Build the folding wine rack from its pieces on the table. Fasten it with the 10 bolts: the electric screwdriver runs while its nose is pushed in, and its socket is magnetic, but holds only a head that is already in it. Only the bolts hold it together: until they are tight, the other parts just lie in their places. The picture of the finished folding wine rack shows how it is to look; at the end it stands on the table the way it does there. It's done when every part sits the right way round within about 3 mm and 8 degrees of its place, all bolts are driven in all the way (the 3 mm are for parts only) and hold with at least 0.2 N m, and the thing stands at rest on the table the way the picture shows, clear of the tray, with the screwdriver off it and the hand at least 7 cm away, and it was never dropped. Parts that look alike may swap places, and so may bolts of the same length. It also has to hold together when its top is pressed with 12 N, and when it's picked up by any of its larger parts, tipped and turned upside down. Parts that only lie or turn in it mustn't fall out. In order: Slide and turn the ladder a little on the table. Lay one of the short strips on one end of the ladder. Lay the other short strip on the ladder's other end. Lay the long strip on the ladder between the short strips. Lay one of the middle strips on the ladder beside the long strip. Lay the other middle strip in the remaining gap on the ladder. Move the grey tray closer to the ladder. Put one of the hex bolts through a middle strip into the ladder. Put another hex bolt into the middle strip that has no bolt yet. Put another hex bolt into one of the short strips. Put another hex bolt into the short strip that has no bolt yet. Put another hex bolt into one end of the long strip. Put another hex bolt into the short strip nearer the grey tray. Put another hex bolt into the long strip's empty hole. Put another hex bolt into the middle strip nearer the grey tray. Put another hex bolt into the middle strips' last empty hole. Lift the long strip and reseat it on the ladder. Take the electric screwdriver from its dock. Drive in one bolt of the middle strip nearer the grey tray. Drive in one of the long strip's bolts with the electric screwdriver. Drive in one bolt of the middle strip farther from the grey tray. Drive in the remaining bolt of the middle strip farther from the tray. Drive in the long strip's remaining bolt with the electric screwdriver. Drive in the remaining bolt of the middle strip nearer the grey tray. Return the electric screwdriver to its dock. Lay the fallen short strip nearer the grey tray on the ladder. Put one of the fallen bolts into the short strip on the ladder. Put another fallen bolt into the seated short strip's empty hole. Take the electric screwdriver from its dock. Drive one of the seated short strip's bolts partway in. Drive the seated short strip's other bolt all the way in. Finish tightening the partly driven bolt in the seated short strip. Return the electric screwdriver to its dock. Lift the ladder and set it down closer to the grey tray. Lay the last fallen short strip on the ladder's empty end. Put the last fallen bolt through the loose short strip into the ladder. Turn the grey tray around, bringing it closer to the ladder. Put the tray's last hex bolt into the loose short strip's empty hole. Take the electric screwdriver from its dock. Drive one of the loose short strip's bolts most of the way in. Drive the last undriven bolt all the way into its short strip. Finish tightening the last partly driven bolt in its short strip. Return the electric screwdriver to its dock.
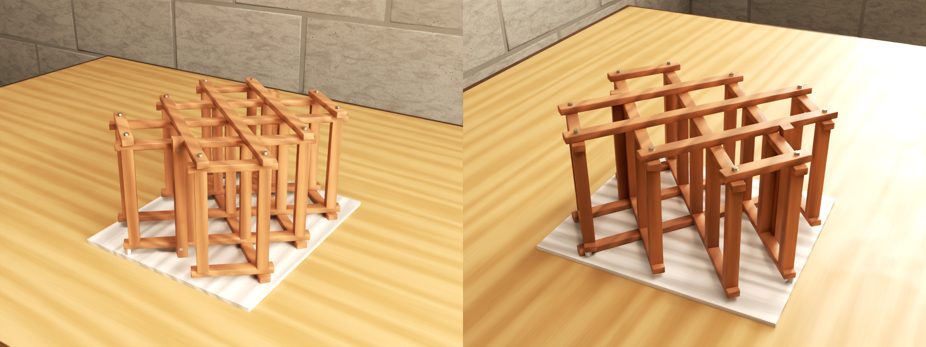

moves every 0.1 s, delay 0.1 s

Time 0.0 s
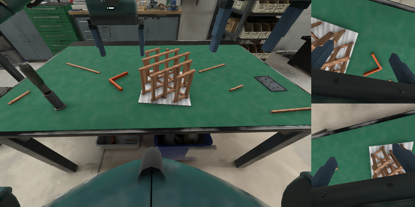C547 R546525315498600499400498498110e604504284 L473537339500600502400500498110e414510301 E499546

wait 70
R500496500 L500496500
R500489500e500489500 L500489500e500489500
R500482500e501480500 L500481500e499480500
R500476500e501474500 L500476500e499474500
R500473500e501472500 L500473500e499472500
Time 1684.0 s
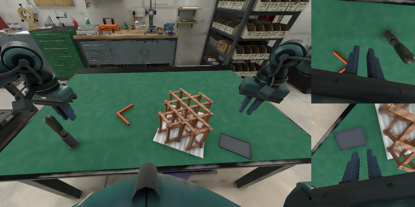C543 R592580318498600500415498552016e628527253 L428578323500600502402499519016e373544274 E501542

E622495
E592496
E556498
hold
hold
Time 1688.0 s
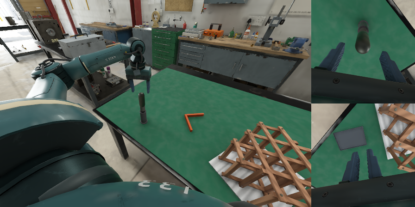C541 R627581243499600501463498593016e617527169 L480585373500600502401500514070e416544334 E538541

hold
hold
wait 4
L500500500500500500486
L500502500
L500506500
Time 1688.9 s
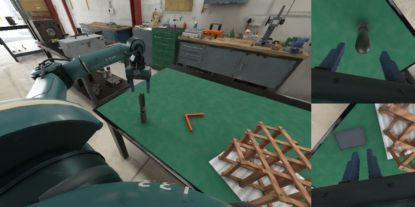C541 R627581243499600501463498593016e617527169 L480585373500600502401500515067e416544334 E538541

L500513499500500501500
L501520499
L501525499
L500528500
L499528500
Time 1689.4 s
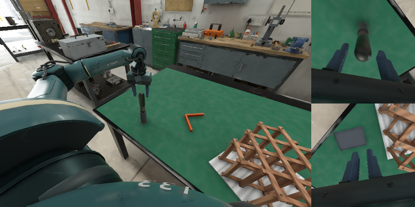C541 R627581243499600501463498593016e617527169 L480593373499600502401499515056e416546334 E538541

L499526500
L500520500
L501512500
L501506500
hold
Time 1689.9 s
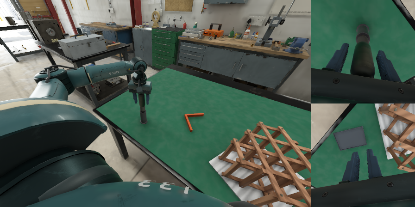C541 R627581243499600501463498593016e617527169 L480604373499600502401499515056e415549333 E538541

hold
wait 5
L500500500500500500460
L500500500500500500460
L500500500500500500460
L500500500500500500460
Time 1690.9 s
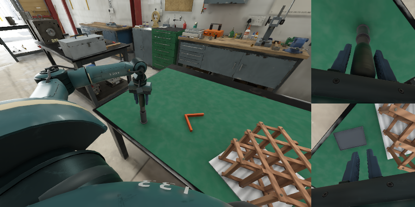C541 R627581243499600501463498593016e617527169 L480605373499600502401499515045e415549333 E538541

L500500500500500500463
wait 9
L500499500
L500497500
L500493500
L500485500
L500478500
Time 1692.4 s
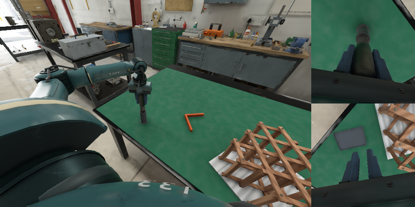C541 R627581243499600501463498593016e617527169 L480604373499600502401499515034e415549333 E538541

L501471500
L501469500
L501469500
L501470500
L501470500e503491503
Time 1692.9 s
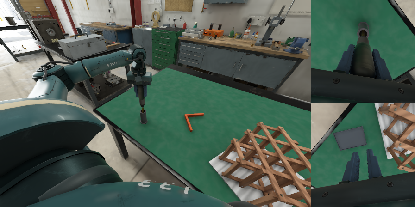C541 R627581243499600501463498593016e617527169 L480591373499600502401499515034e416546334 E538541

L502470499
L507473495
L512476492
L517480490
L518484490
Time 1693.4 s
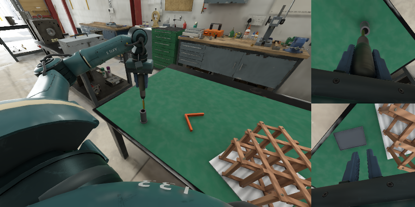C541 R627580243499600501463498593016e617527169 L483575371499600502401499514034e419542336 E538541

L514490492
L508494495
L504497498
hold
L500499500
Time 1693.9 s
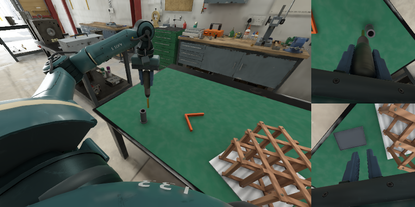C541 R627580243499600501463498593016e617527169 L489570368499600502401499515034e424541338 E538541

hold
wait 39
E491499
E467498
E433496
E399495
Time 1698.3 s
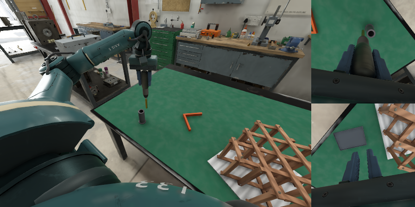C541 R627580248499600501459498591016e619527174 L484570367499600502401499511034e420541335 E536541

E376493
E369493
E378493
E402494
E437496
